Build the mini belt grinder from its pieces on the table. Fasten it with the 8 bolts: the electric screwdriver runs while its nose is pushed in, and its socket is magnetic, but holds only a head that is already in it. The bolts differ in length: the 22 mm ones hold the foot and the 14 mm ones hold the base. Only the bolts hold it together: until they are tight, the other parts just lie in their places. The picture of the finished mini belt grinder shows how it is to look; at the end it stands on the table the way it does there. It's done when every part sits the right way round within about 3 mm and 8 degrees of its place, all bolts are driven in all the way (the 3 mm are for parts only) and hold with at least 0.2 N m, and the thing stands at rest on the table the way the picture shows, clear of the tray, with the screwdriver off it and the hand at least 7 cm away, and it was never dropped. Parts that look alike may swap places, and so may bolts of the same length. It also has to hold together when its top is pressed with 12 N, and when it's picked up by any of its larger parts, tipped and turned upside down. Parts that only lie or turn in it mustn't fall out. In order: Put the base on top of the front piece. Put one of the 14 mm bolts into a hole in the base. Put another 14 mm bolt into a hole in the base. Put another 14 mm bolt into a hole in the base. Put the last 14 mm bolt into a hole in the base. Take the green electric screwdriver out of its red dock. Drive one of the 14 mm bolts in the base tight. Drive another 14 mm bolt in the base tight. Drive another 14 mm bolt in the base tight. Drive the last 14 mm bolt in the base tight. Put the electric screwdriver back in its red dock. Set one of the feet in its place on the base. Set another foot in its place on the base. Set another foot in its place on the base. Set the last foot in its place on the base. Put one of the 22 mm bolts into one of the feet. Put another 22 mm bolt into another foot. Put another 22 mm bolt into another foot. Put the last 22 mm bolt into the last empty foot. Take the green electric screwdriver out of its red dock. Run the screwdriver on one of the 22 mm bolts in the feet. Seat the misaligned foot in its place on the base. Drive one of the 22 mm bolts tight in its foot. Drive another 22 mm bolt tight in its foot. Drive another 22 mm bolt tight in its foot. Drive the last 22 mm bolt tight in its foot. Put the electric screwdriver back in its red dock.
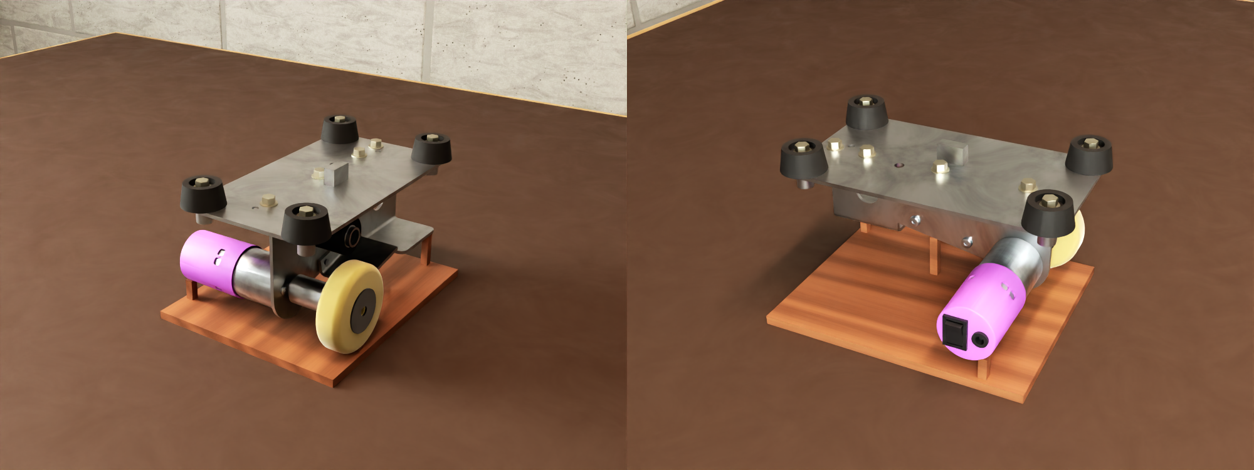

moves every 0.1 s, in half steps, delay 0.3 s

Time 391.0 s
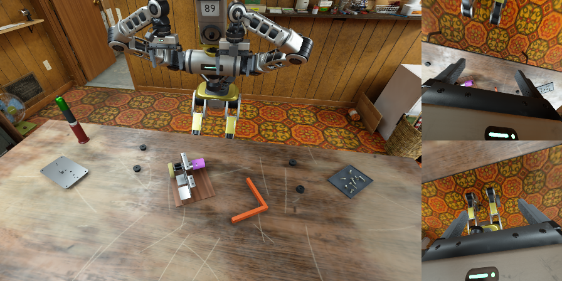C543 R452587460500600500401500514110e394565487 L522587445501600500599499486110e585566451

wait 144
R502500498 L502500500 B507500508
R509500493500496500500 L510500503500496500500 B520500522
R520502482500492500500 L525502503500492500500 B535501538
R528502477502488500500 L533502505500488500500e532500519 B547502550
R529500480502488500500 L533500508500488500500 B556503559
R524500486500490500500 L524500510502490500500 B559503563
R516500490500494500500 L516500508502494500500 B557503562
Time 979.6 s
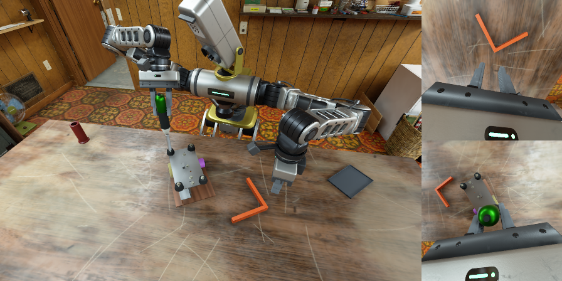C543 R463590376500590457400499498031e410556447 L548619332500600500532500595031e604587371

hold
R500508500
hold
R498506499e470590419
R498508499
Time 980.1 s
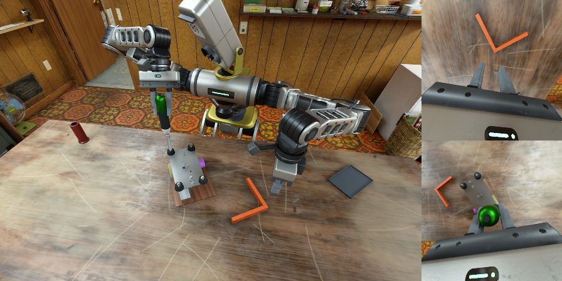C543 R463590376500591458400500498031e410556447 L548619332500600500532500595031e604587371

R494510495
R495514496
hold
R498512499
hold
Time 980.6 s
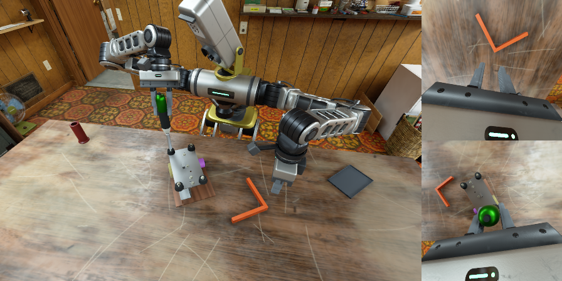C543 R463590376500590457400499498031e406567437 L548619332500600500532500595031e604587371

hold
hold
hold
hold
hold
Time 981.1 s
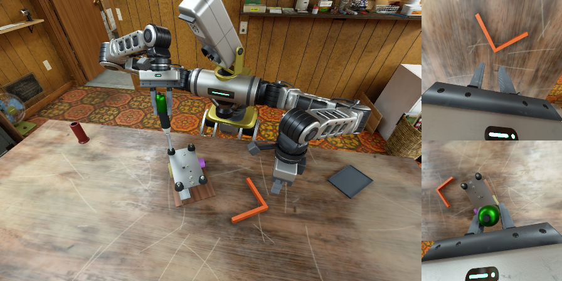C543 R463590376501590457400500498031e406567437 L548619332500600500532500595031e604587371

hold
hold
hold
Re497534470
hold
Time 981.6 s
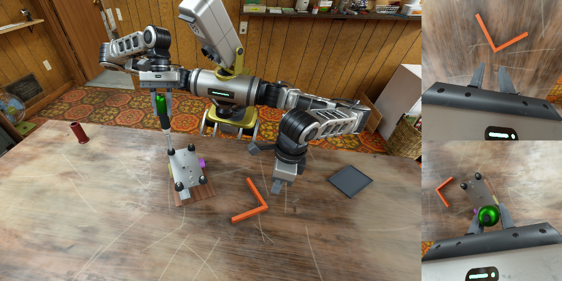C543 R463590376501590457400500498031e406567437 L548619332500600500532500595031e604587371

R498504499503502500500
R500498500
R501496498
R501492496
R502492497
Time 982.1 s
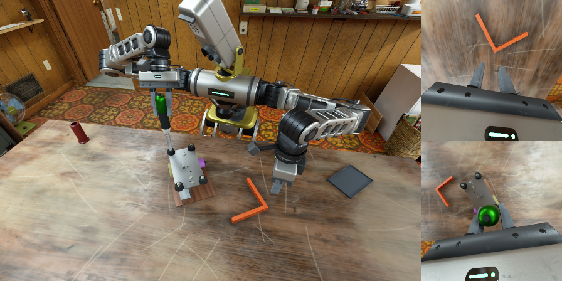C543 R463590376501590457400500497031e406571433 L548619332500600500532500595031e604587371

R502490497
hold
hold
hold
hold
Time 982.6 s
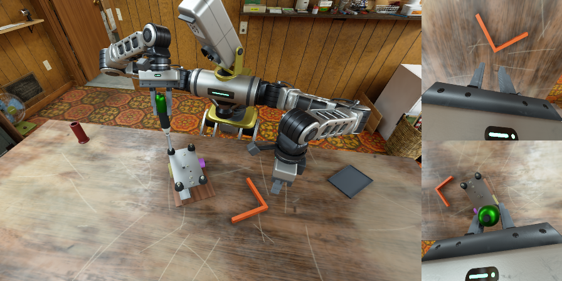C543 R463589376500591459400499498031e407570432 L548619332500600500532500595031e604587371

hold
hold
hold
hold
hold
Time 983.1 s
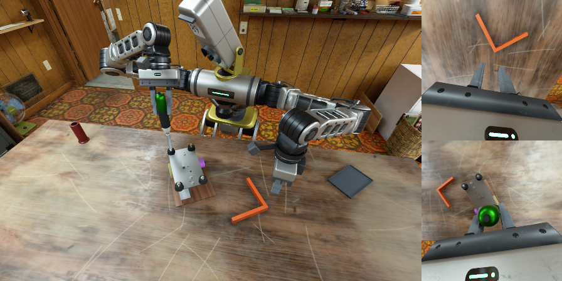C543 R463588376501591458400500498031e407570432 L548619332500600500532500595031e604587371

hold
hold
hold
hold
hold
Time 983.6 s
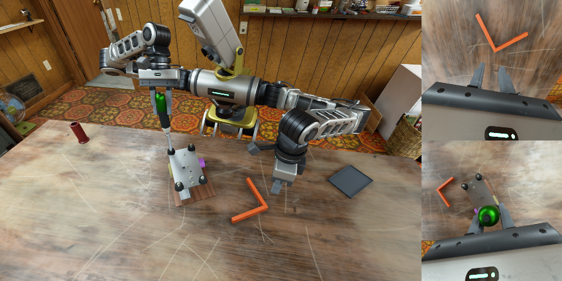C543 R463588376501591458400500498031e407570432 L548619332500600500532500595031e604587371

hold
hold
hold
hold
hold
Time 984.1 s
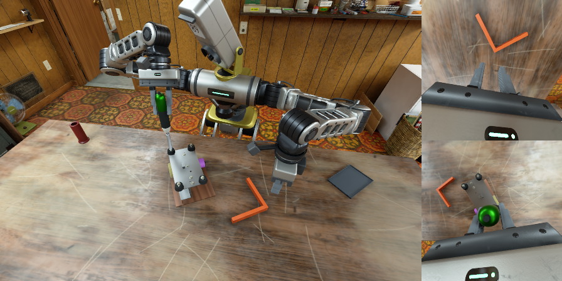C543 R463588376501591458400500498031e407570432 L548619332500600500532500595031e604587371

hold
hold
hold
hold
hold
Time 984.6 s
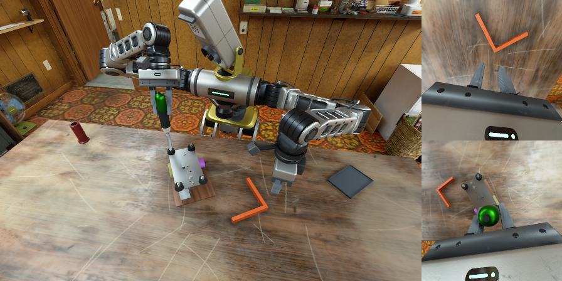C543 R463588376501591458400500498031e407570432 L548619332500600500532500595031e604587371

hold
hold
hold
hold
hold
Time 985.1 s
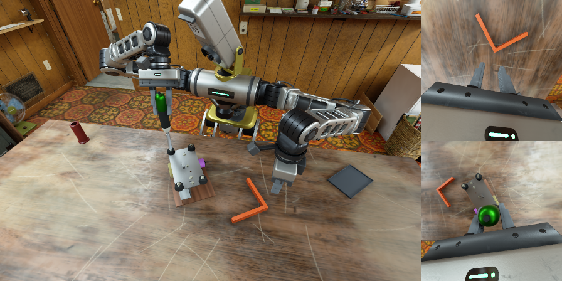C543 R463588376501591458400500498031e407570432 L548619332500600500532500595031e604587371

hold
hold
hold
hold
hold
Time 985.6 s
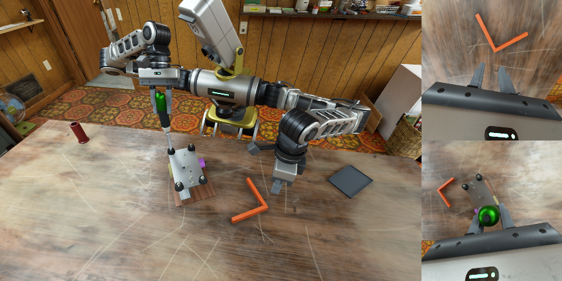C543 R463588376501590457400500498031e407570432 L548619332500600500532500595031e604587371

hold
hold
hold
hold
hold
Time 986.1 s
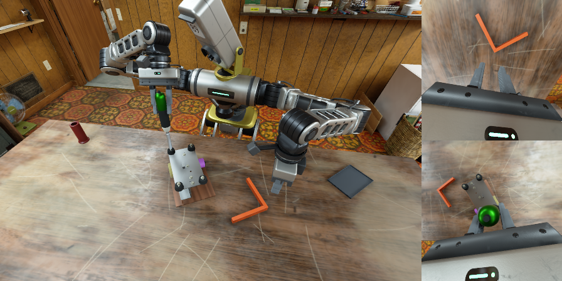C543 R463588376501590457400500498031e407570432 L548619332500600500532500595031e604587371

hold
hold
hold
hold
hold
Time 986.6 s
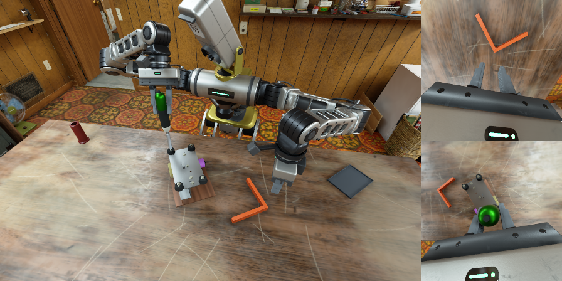C543 R463588376501590457400500498031e407570432 L548619332500600500532500595031e604587371

hold
hold
hold
hold
hold
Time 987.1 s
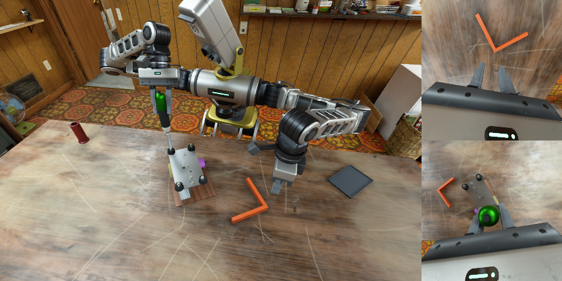C543 R463588376501590457400500498031e407570432 L548619332500600500532500595031e604587371

hold
hold
hold
hold
hold
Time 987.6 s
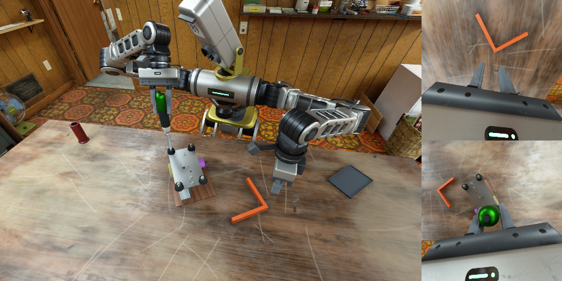C543 R463588376501590457400500498031e407570432 L548619332500600500532500595031e604587371

hold
hold
hold
hold
hold
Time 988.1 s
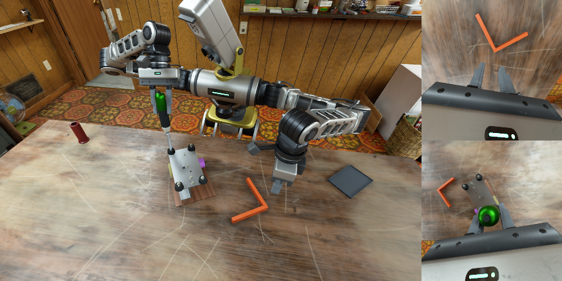C543 R463588376501590457400500498031e407570432 L548619332500600500532500595031e604587371

hold
hold
hold
hold
hold
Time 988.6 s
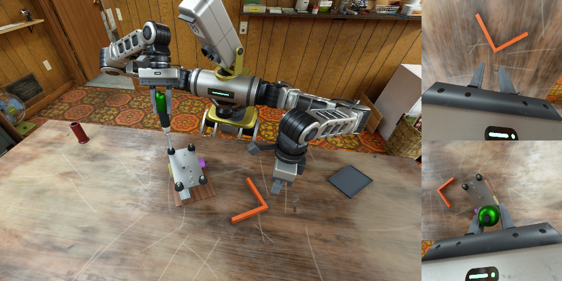C543 R463588376501590457400500498031e407570432 L548619332500600500532500595031e604587371

hold
hold
hold
hold
hold
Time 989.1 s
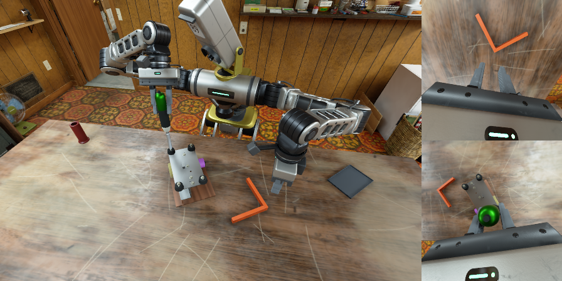C543 R463588376501590457400500498031e407570432 L548619332500600500532500595031e604587371

hold
hold
hold
hold
hold
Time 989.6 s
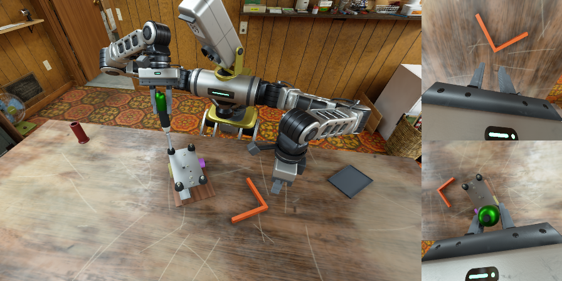C543 R463588376501590457400500498031e407570432 L548619332500600500532500595031e604587371

hold
hold
hold
hold
hold
hold
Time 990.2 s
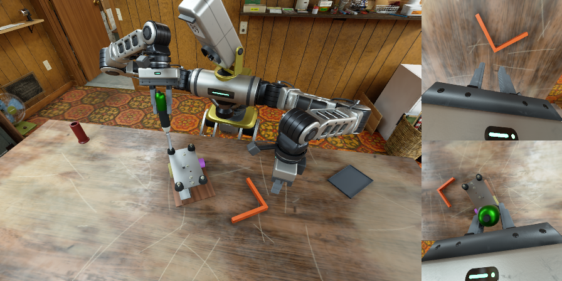C543 R463588376501590457400500498031e407570432 L548619332500600500532500595031e604587371

hold
hold
hold
hold
hold
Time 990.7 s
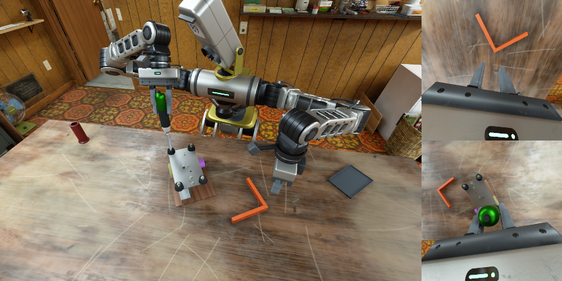C543 R463588376501590457400500498031e407570432 L548619332500600500532500595031e604587371

hold
hold
hold
hold
hold
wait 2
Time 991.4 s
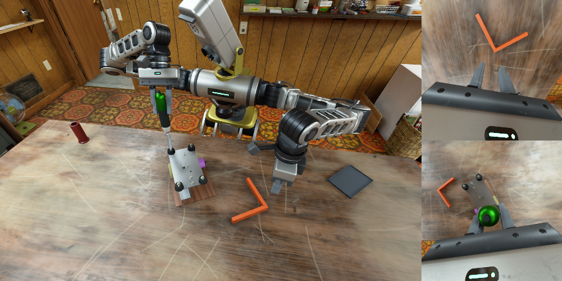C543 R463588376501590457400500498031e407570432 L548619332500600500532500595031e604587371

hold
hold
hold
hold
hold
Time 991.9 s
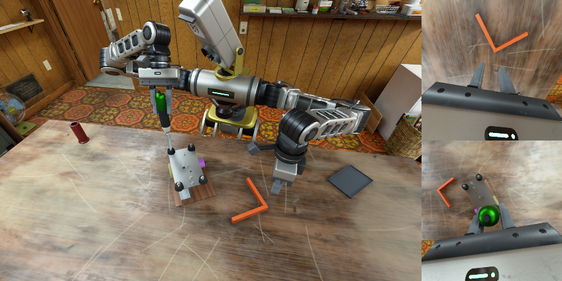C543 R463588376501590457400500498031e407570432 L548619332500600500532500595031e604587371

hold
hold
hold
hold
hold
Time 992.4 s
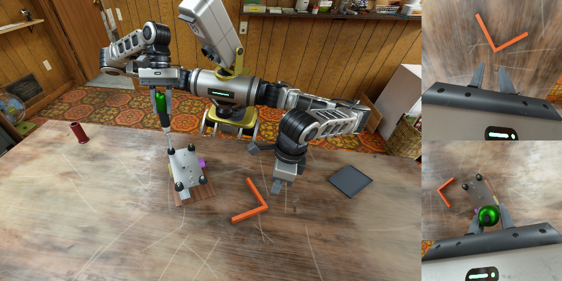C543 R463588376501590457400500498031e407570432 L548619332500600500532500595031e604587371

hold
hold
hold
hold
hold
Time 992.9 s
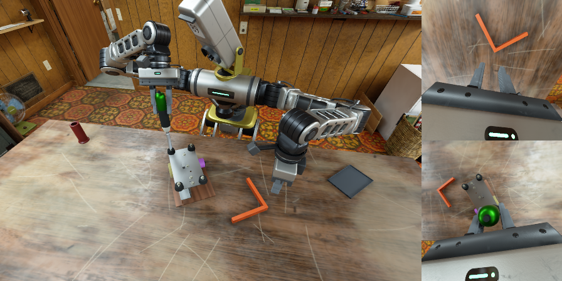C543 R463588376501590457400500498031e407570432 L548619332500600500532500595031e604587371

hold
hold
hold
hold
hold
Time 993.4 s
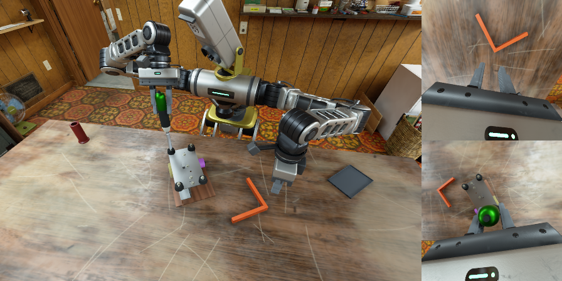C543 R463588376501590457400500498031e407570432 L548619332500600500532500595031e604587371

hold
hold
hold
hold
hold
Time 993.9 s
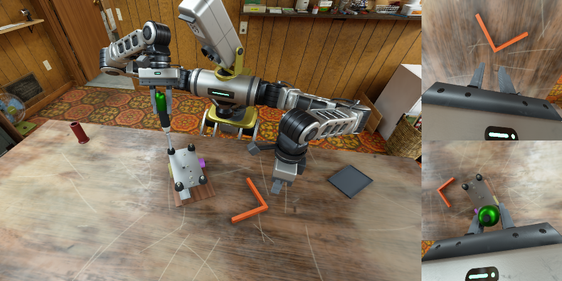C543 R463588376501590457400500498031e407570432 L548619332500600500532500595031e604587371

hold
hold
hold
hold
hold
hold
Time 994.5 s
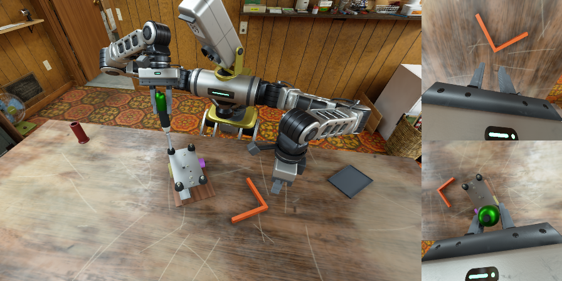C543 R463588376501590457400500498031e407570432 L548619332500600500532500595031e604587371

hold
hold
hold
hold
hold
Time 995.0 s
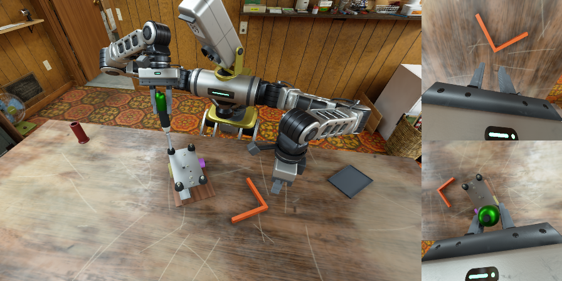C543 R463588376501590457400500498031e407570432 L548619332500600500532500595031e604587371

hold
hold
hold
hold
hold
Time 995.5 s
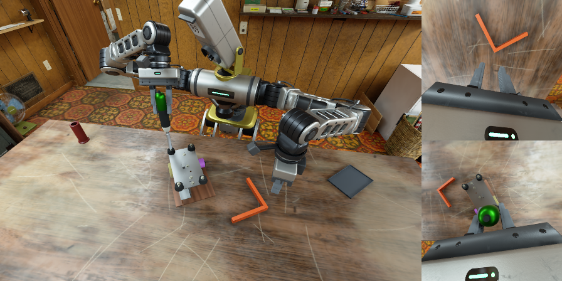C543 R463588376501590457400500498031e407570432 L548619332500600500532500595031e604587371

hold
hold
hold
hold
hold
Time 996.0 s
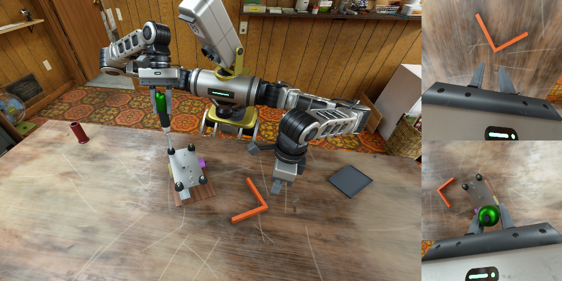C543 R463588376501590457400500498031e407570432 L548619332500600500532500595031e604587371

hold
hold
hold
hold
hold
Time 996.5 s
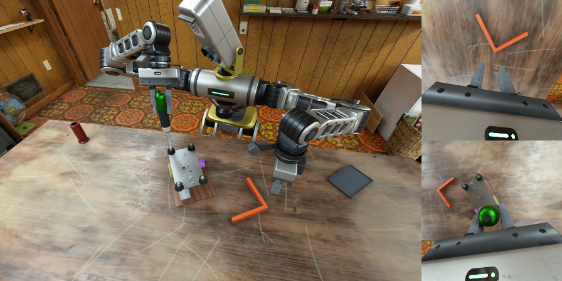C543 R463588376501590457400500498031e407570432 L548619332500600500532500595031e604587371

hold
hold
hold
hold
hold
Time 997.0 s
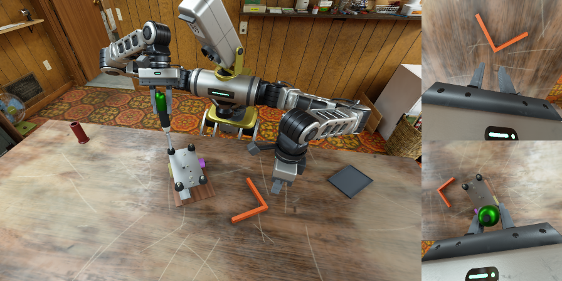C543 R463588376501590457400500498031e407570432 L548619332500600500532500595031e604587371

hold
hold
hold
hold
hold
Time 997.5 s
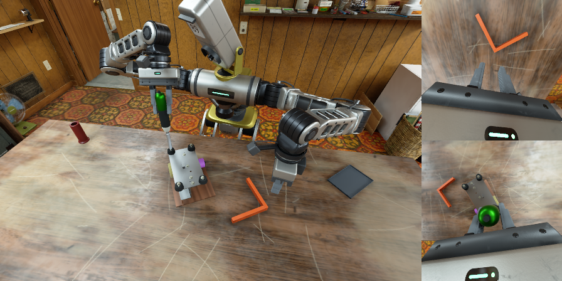C543 R463588376501590457400500498031e407570432 L548619332500600500532500595031e604587371

hold
hold
hold
hold
hold
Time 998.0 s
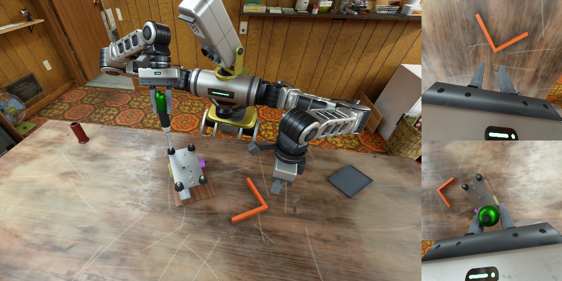C543 R463588376501590457400500498031e407570432 L548619332500600500532500595031e604587371

hold
hold
hold
hold
hold
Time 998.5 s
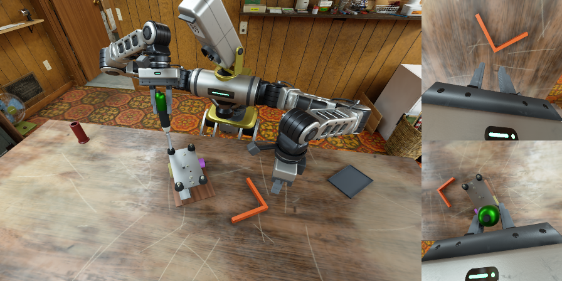C543 R463588376501590457400500498031e407570432 L548619332500600500532500595031e604587371

hold
hold
hold
hold
hold
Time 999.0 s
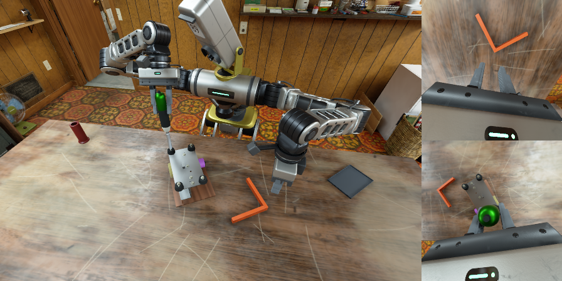C543 R463588376501590457400500498031e407570432 L548619332500600500532500595031e604587371

hold
hold
hold
hold
hold
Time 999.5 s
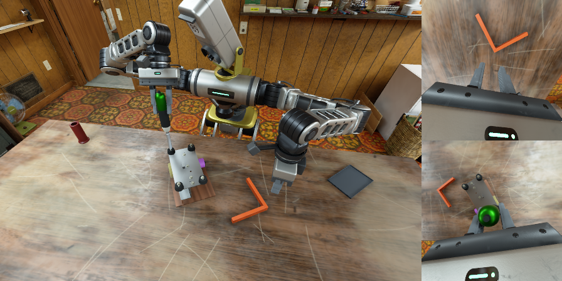C543 R463588376501590457400500498031e407570432 L548619332500600500532500595031e604587371

hold
hold
hold
hold
hold
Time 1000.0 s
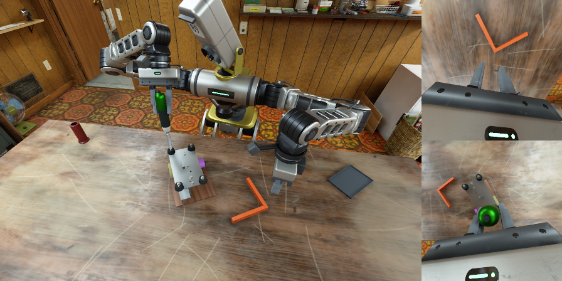C543 R463588376501590457400500498031e407570432 L548619332500600500532500595031e604587371

hold
hold
hold
hold
hold
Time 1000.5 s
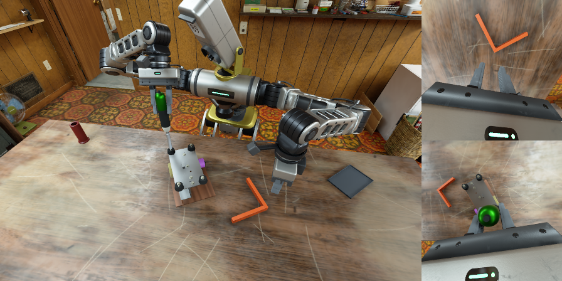C543 R463588376501590457400500498031e407570432 L548619332500600500532500595031e604587371

hold
hold
hold
hold
hold
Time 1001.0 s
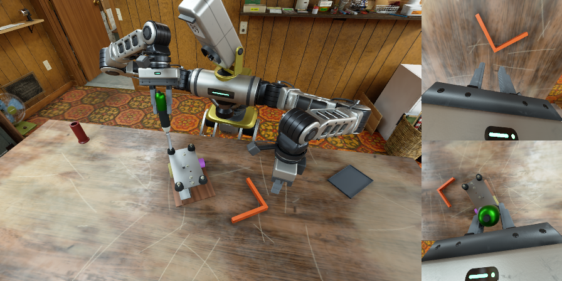C543 R463588376501590457400500498031e407570432 L548619332500600500532500595031e604587371

hold
hold
hold
hold
hold
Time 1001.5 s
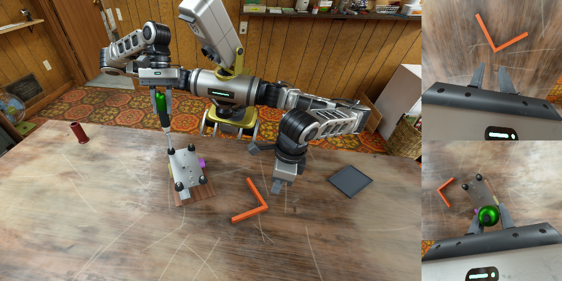C543 R463588376501590457400500498031e407570432 L548619332500600500532500595031e604587371

hold
hold
hold
hold
hold
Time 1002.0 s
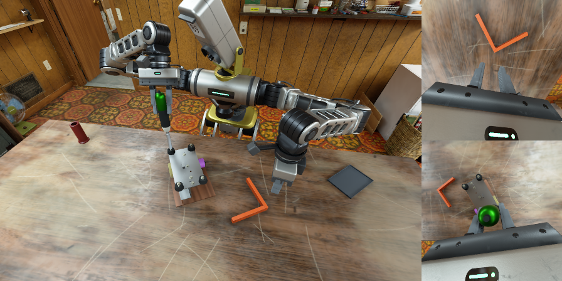C543 R463588376501590457400500498031e407570432 L548619332500600500532500595031e604587371

hold
hold
hold
hold
hold
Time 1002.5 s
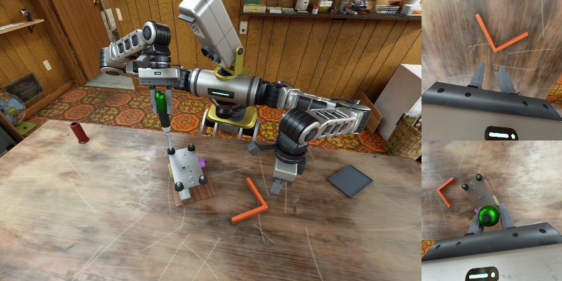C543 R463588376501590457400500498031e407570432 L548619332500600500532500595031e604587371

hold
hold
hold
hold
hold
